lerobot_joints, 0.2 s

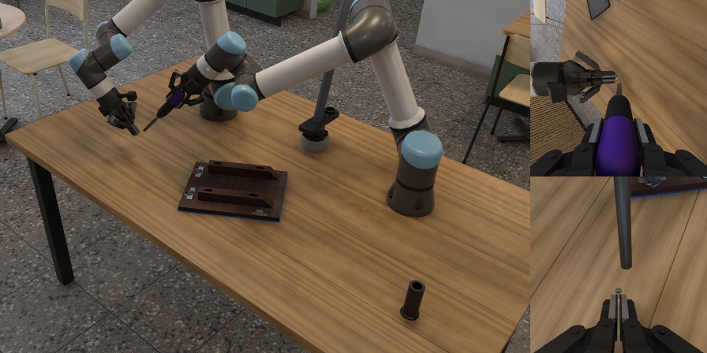R joints -32 9 118 97 73 28, 464 -433 856, -26 50 -83, 90 43 -3, 2. L joints 54 27 93 162 86 85, 391 -287 995, 34 -57 -74, -37 65 -67, 31. Camera 1465 943 1866, -63 -50 -59, -64 77 4
{"right_j1.pos": -31.9, "right_j2.pos": 9.4, "right_j3.pos": 117.8, "right_j4.pos": 96.7, "right_j5.pos": 73.4, "right_j6.pos": 28.4, "right_grip.pos": 2, "left_j1.pos": 53.9, "left_j2.pos": 26.8, "left_j3.pos": 93.3, "left_j4.pos": 162.0, "left_j5.pos": 86.4, "left_j6.pos": 85.4, "left_grip.pos": 36}

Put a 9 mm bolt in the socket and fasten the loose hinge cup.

{"right_j1.pos": -30.0, "right_j2.pos": 9.3, "right_j3.pos": 116.6, "right_j4.pos": 94.6, "right_j5.pos": 73.2, "right_j6.pos": 25.5, "right_grip.pos": 0, "left_j1.pos": 53.9, "left_j2.pos": 26.7, "left_j3.pos": 93.4, "left_j4.pos": 162.2, "left_j5.pos": 86.4, "left_j6.pos": 85.4, "left_grip.pos": 25}
